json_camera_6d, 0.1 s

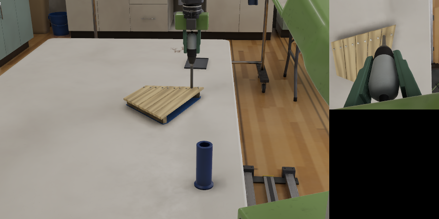R 96 -199 1611, 2 92 40, 99 3 -13, 32. Base. Camera 1381, -2 -92 -39
{"arm": {"position": [0.096, -0.199, 1.611], "rotation": [0.128, -0.394, 0.910, 0.992, 0.034, -0.125], "gripper": 0.032}, "base": [0.000, 0.000, 0.000]}

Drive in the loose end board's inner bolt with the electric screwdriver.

{"arm": {"position": [0.096, -0.195, 1.612], "rotation": [0.129, -0.394, 0.910, 0.991, 0.034, -0.126], "gripper": 0.023}, "base": [0.000, 0.000, 0.000]}
